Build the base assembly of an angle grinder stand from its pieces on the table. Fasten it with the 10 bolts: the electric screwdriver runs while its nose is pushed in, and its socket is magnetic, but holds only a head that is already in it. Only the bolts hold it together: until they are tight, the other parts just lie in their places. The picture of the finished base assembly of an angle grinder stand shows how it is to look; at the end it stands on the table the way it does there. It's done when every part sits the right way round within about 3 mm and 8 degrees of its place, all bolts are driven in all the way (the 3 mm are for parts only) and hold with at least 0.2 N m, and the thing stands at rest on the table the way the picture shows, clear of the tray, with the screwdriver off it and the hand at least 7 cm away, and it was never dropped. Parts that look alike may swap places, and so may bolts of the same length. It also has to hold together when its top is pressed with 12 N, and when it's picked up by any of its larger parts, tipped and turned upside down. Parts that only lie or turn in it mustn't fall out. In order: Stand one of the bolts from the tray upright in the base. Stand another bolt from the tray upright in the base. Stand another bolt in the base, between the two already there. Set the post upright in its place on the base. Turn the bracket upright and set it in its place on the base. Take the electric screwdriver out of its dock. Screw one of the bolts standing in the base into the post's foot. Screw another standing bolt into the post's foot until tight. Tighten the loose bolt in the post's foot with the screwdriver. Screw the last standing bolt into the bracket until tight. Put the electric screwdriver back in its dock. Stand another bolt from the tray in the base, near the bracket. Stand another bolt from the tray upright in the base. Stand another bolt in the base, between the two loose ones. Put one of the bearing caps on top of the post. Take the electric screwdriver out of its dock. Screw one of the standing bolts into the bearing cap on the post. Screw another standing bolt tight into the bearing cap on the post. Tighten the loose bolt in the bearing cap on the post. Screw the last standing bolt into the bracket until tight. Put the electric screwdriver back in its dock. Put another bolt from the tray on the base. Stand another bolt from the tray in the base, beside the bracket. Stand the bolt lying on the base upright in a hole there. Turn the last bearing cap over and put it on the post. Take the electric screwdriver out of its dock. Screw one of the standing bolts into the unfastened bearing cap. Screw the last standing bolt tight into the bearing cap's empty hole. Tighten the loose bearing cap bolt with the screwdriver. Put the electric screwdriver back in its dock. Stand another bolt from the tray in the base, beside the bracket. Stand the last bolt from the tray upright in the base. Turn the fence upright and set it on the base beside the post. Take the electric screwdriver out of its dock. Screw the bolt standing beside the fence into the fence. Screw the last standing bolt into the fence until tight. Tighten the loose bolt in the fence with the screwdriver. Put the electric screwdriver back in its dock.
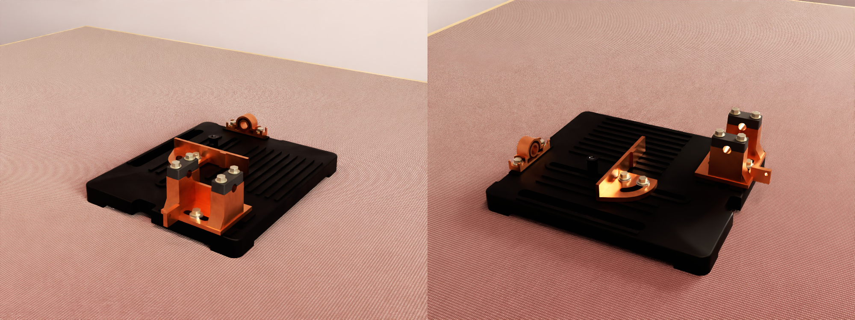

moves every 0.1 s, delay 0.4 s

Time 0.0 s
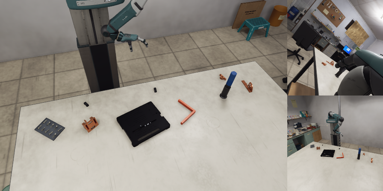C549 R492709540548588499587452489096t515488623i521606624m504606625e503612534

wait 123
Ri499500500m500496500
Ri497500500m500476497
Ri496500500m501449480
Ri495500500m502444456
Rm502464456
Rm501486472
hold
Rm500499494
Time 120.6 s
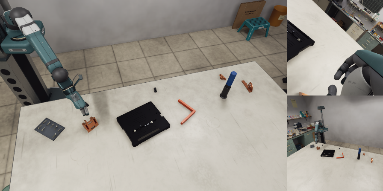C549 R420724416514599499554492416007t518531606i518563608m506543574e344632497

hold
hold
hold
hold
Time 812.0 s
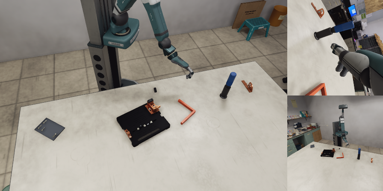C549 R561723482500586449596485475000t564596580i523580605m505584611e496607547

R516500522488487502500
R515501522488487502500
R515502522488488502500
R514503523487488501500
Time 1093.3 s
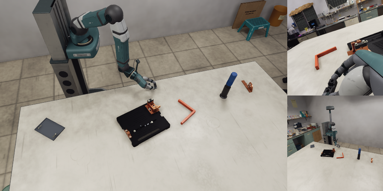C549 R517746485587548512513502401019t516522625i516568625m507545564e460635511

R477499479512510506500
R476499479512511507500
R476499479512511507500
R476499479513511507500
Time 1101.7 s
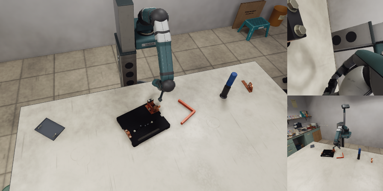C549 R529746479534587534431499572019t515523624i515569625m507545564e521638506

hold
hold
hold
hold
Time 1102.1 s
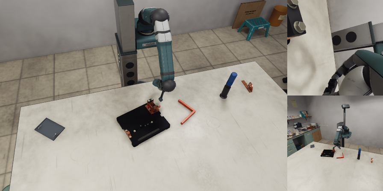C549 R529746479535587534431499572019t515523625i515569625m507545564e521638506

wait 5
R502502501
R504505502500499500500
R506510503500498500500
R507515503500498500500
R505517502
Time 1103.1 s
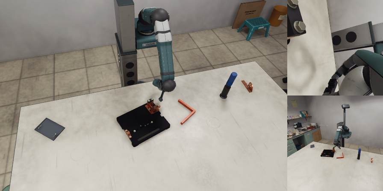C549 R529746479535587534431499572019t515523625i515569625m507545564e521638506

R501516500
R499511500
R499506500
R500503500
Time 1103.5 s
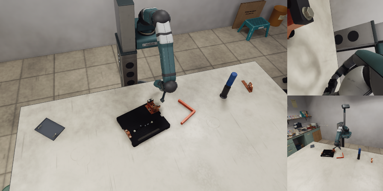C549 R532752480533587535429499571019t515523625i515569625m507545564e523641505

hold
hold
hold
hold
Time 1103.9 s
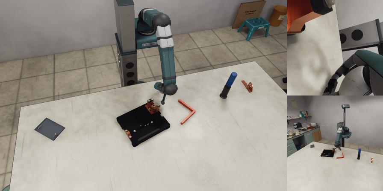C549 R532755480534587535429499571019t515523625i515569625m507545564e523643504

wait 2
Rt501507499i501493499
Rt501503500i501497500
Rt500499500i500501500
Rt500497500i500502500
Rt500495500i500504500
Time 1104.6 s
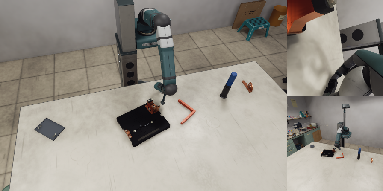C549 R532755480534587535429499571019t515523624i515569625m507545564e523643504

Rt500492500i500508500m500499504
Rt501492500m500500506
Rt501493500i500504500m500500506
Rm500500506
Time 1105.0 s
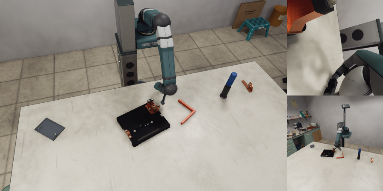C549 R532755480534587535429499571022t514521625i515572626m507545564e523643504

Rt501498500m500499505
hold
Rt501500500
Rt502500500
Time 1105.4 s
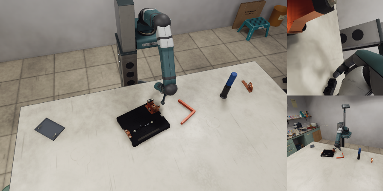C549 R532755480534587535429499571033t514513624i515578626m507544571e523644504

Rt502501500
hold
Rt502502500
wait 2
R500499500t502503500
R499496499
R498490498t501502500
R496482497500501500500t499501500
R496479497
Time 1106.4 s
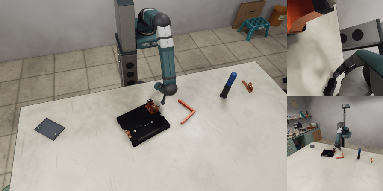C549 R532755480534587535429499571031t516514624i515578626m507543574e523643504

R496480497500501500500
R498486498t499500500
R499493499
hold
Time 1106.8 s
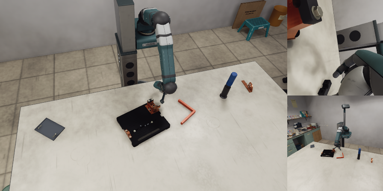C549 R530749479534587535430499572030t516516624i515578626m507543574e522640505

hold
hold
hold
hold
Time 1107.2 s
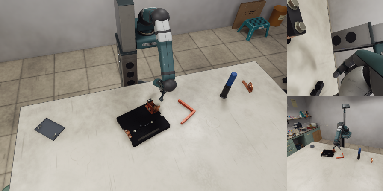C549 R530745478535587535431499572030t515516624i515578626m507543574e521638506

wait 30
R500499500
R500495500
R500489500e500489500
R500482500e500481499
R500476500e500475499
R500472500e500471499
R500467500e500467499
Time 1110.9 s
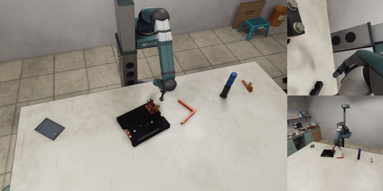C549 R530743479535587535431499572030t515516624i515578626m507543574e521636507

R500465500e500464498
R500465500e501463497
R500467500e501463495
R500470500e501464494
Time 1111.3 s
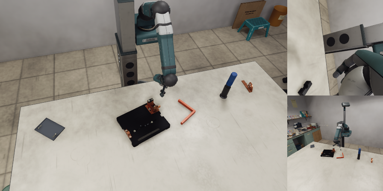C549 R530732478535587534431499572030t515516624i515578626m507543574e521625507

R500475500e502467492
R500481500e502473491
R500488499e502480491
Re501488492
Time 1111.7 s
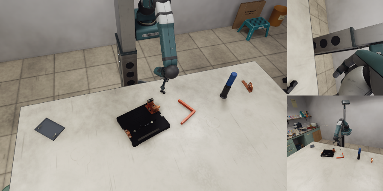C549 R530718478535587534431499572030t515516624i515578626m507543574e521612508

R500499500
hold
hold
hold
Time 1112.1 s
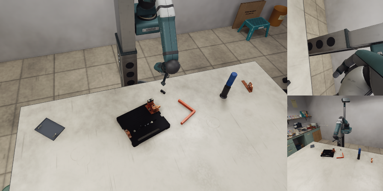C549 R530712478535587534431499572030t515516624i515578626m507543574e521605507

hold
hold
hold
hold
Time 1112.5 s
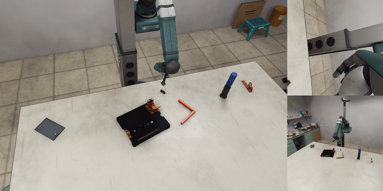C549 R530712478535587535430499572030t515516624i515578626m507543574e521605506

hold
B504500500
B517500500
B533500500
B544500500
B545500500
B537500500
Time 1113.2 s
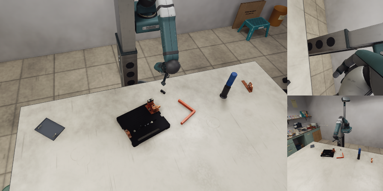C549 R531712479535587535431499572030t515516624i515578626m507543574e524605507

B521500500
hold
hold
hold
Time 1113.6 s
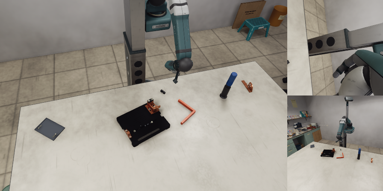C549 R549712483534587535430499572030t515516624i515578626m507543574e540605511

hold
hold
hold
hold
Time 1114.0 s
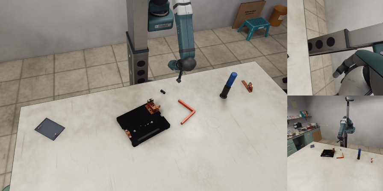C549 R550712483535587535431499572030t515516624i515578626m507543574e542605511

hold
hold
hold
hold
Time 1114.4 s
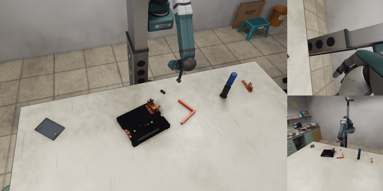C549 R550712483535587535430499572030t515516624i515578626m507543574e542605511

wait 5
R500501500500499499500
R499501500499498498500
R499502500497497495500
R498503500496495493500
R497504501495492490500
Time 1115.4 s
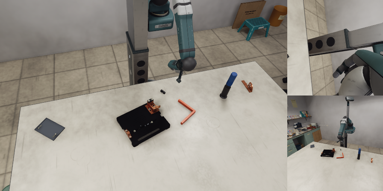C549 R550712483535587535430499572030t515516624i515578626m507543574e542605511

R497505501495491489500
R497505501494490489500
R497506500493490489500
R497506501493489489500
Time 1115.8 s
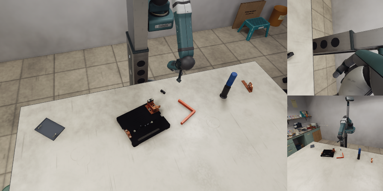C549 R550714483541585533426510566030t515516624i515578626m507543574e540602513

R497506501493489489500
R497506501493488490500
R497505500493488491500
R498505499493488491500
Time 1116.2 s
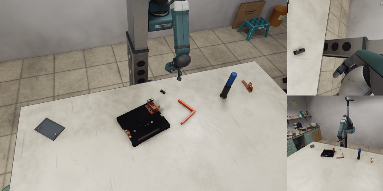C549 R549716484550580533419530551030t515516624i515578626m507543574e538599514

R498506500493488492500
R498506500493488492500
R497505500493487492500
R497505500492487493500
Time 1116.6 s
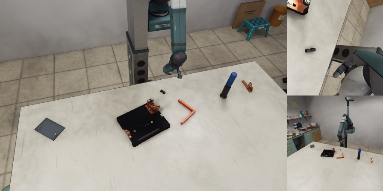C549 R548718484555577534417543535030t515516624i515578626m507543574e536596516

R498506499492487493500
R498505499492487494500
R498505499492486494500
R498505500492486495500
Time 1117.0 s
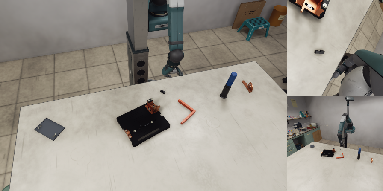C549 R547721484557574536418555515030t515516624i515578626m507543574e535594517

R498506501492486495500
R498505500492486496500
R498505499492486496500
R498505500492485497500
